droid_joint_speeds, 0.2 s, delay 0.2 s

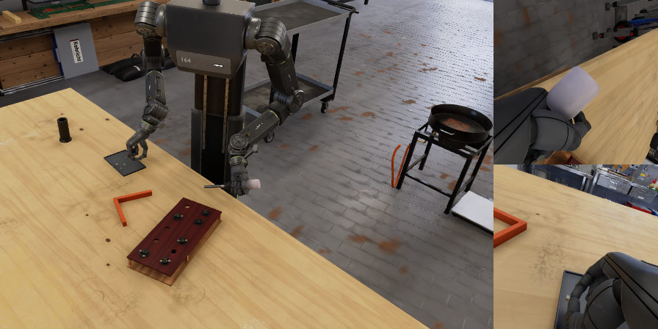R joints -47 17 -17 125 -41 -52 100, 246 -206 796, 29 23 -93, 63 -78 0, 0, tips 15 33 90, 16 44 92, 6 37 58, -8 34 52, -18 33 47. L joints -30 18 -26 109 -67 -47 -121, 362 211 839, 99 3 12, -9 -42 90, 0, tips 29 -53 86, 17 -30 59, 5 -29 59, -7 -25 55, -18 -25 53. Torso joints 818. Base. Camera 1541 431 1787, -81 -14 -57, -22 97 8

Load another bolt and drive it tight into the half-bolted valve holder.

[0.46, 0.02, -0.47, -0.09, 0.24, -0.04, -0.57, 1.00, 0.000, 0.000, 0.000, 0.000, 0.000, 0.000, 0.000, 0.000, 0.000, 0.000, 0.000, 0.000, 0.000, 0.000, 0.000, 0.03, -0.04, -0.03, -0.06, -0.05, 0.00, 0.03, 1.00, 0.000, 0.000, 0.000, 0.000, 0.000, 0.000, 0.000, 0.000, 0.000, 0.000, 0.000, 0.000, 0.000, 0.000, 0.000, -0.003, 0.000, 0.000, 0.00]
